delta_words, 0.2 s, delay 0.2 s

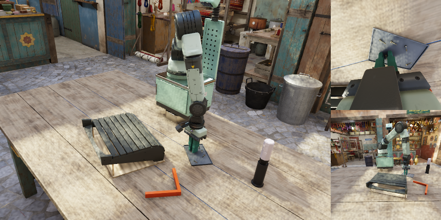R 163 695 948, 0 100 0, 61 0 -79, 13. Camera 713, 2 47 88, 100 -5 0

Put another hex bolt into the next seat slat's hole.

R left 1 down 5 tipaway 0
